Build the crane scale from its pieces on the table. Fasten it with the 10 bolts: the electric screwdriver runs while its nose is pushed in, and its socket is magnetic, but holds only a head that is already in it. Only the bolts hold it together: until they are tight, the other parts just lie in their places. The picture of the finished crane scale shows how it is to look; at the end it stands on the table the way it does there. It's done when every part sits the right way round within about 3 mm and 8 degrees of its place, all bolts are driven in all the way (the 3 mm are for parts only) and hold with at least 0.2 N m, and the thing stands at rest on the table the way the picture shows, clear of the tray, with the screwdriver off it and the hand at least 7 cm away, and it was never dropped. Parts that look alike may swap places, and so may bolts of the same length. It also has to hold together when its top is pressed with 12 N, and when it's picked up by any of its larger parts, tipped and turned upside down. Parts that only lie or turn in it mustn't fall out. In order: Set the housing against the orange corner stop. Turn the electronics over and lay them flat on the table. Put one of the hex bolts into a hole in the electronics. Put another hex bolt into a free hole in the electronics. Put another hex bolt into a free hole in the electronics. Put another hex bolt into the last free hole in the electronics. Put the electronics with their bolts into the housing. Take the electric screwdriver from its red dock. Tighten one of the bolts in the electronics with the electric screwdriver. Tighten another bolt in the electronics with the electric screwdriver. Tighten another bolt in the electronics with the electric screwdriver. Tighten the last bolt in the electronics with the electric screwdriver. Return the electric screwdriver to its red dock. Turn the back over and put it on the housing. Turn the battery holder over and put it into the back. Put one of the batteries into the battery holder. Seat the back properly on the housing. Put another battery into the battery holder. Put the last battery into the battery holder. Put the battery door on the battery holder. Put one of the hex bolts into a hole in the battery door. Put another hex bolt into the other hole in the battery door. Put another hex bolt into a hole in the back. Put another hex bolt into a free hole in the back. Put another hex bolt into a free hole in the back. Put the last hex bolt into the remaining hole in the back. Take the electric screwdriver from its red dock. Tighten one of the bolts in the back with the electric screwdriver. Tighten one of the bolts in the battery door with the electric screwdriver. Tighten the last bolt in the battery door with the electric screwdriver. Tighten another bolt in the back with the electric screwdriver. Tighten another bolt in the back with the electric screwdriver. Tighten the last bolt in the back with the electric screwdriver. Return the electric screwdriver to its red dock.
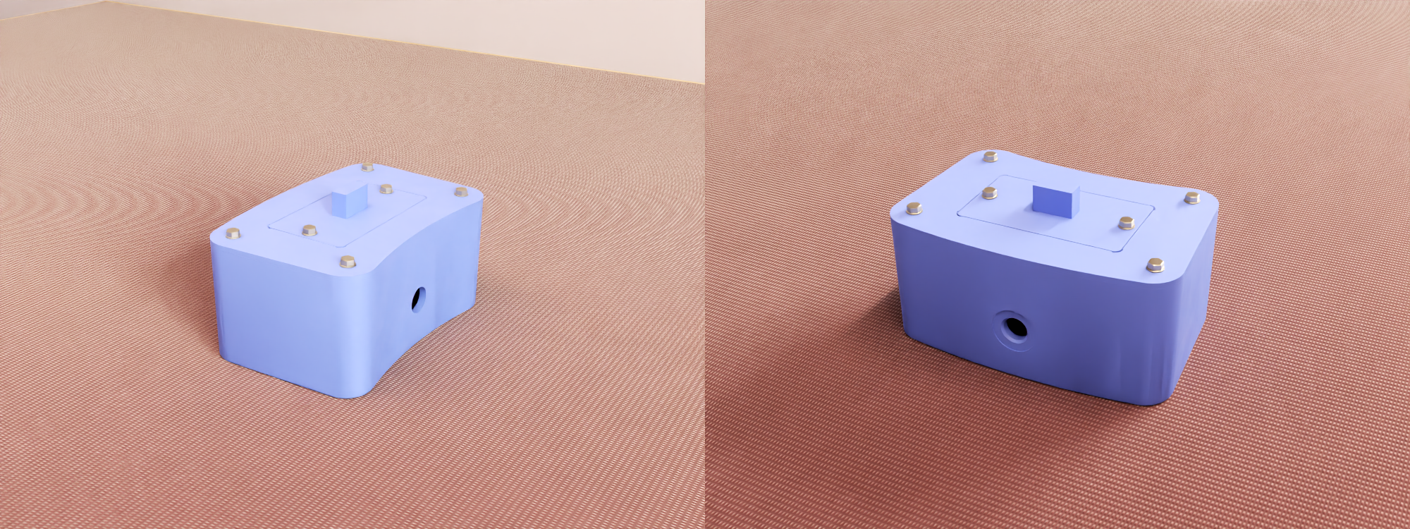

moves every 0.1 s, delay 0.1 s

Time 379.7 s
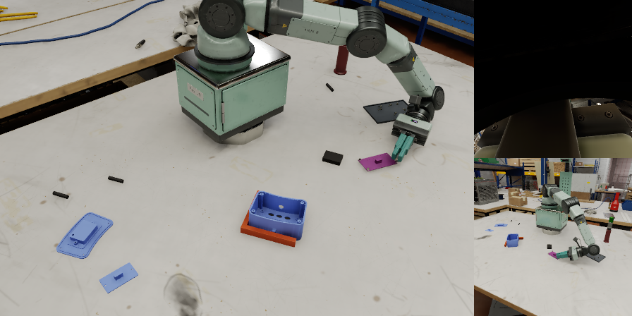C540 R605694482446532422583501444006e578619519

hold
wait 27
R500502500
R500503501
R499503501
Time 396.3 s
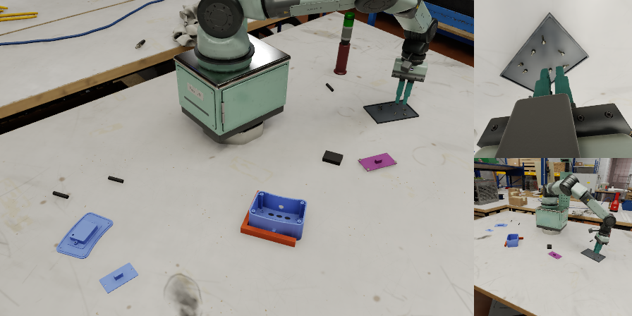C540 R626692550495599487594500466011e577588514

R508508533511498496500
R505510522506499498500
R503510513503499499500
R501507506
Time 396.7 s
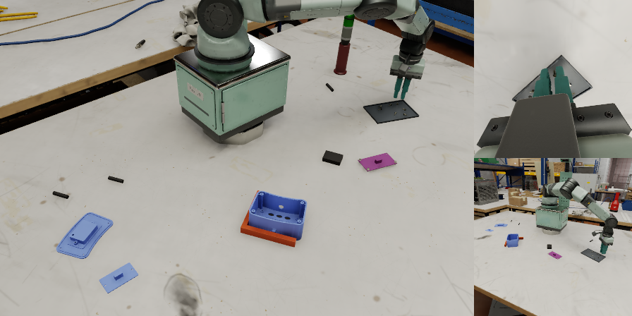C540 R629695562500600500595500469011e578593515

R500503502
hold
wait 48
R499500497
R497501487
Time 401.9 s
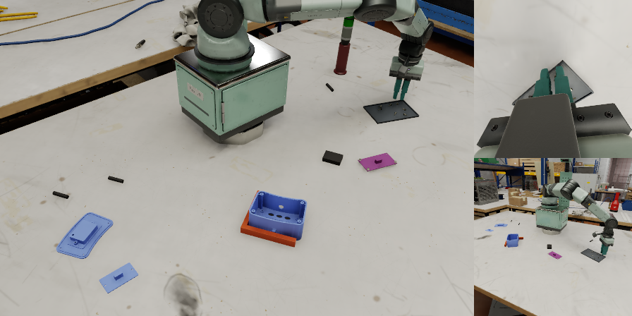C540 R629696562500600500595500469011e578595516

R495502480
R496505482500499500500
R497506489
R498506494
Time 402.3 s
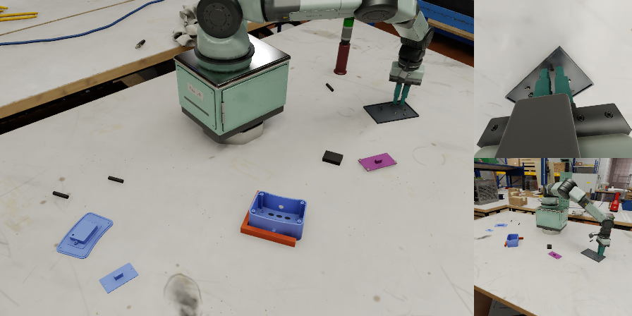C540 R628698556500600500595500470011e577593511

R499505498
R499506500
R500505500
R500502500
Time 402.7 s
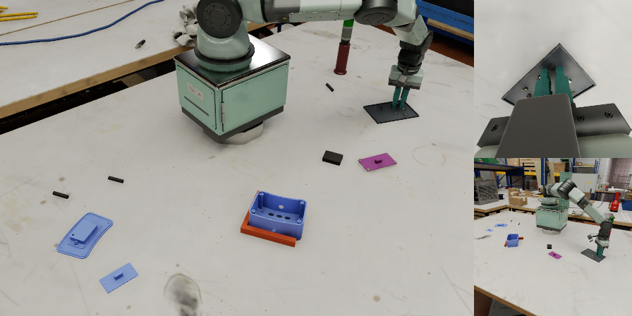C540 R627700555500600500595500470011e577594510

hold
R500500500500500500496
hold
R500500500500500500496
R500500500500500500497
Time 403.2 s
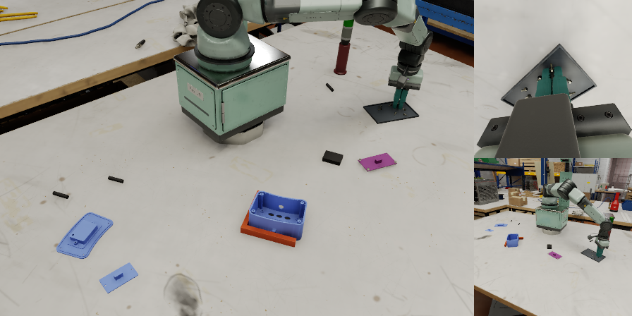C540 R627700555500600500595500470006e577595510

hold
hold
hold
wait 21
R500497500
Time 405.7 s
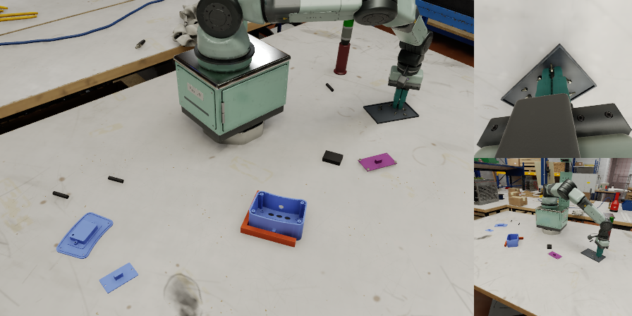C540 R627700555500600500595500470006e577595510

R499490500
R496485493498500501500
R492483479493499503500
R489486470488499505500
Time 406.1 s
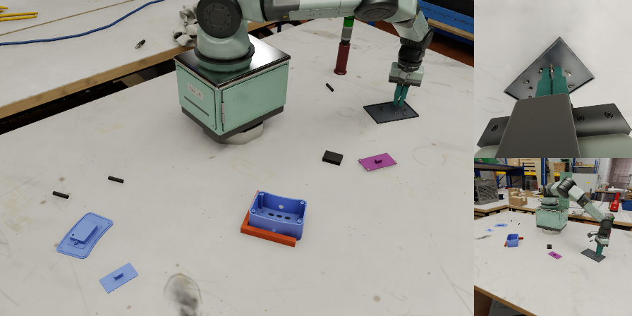C540 R626696552499600498595500470006e577592509

R487491468484498506500
R486495469482498507500
R486496468482498507500e501499510
R487497468482498507500
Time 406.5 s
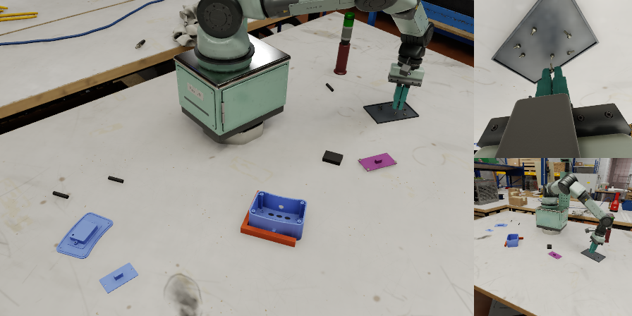C540 R621692539491596475596502472006e576586512

R487497468482498507500
R488496469482498507500
R488495469482498507500
R488496469481498507500
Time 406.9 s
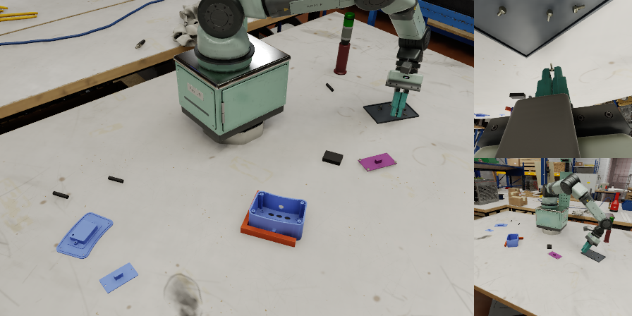C540 R615690526482586451597505474006e577587516

R487497470481498507500
R487498470482499507500
R488498470483499506500
R489498469482498506500
